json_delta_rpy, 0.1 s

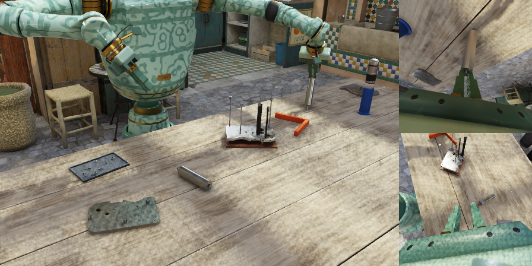R 457 -230 226, 38 52 -77, 92 -17 34, 24. L 443 529 135, -23 35 -91, -84 -55 0, 8. Base. Camera 1383 -704 553, -74 53 -42, 58 82 0

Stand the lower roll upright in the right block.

{"left": {"position": {"x": 6.3, "y": -8.3, "z": 5.1}, "rotation": {"roll": 4.1, "pitch": 2.4, "yaw": 0.1}, "grip": 0.00}}
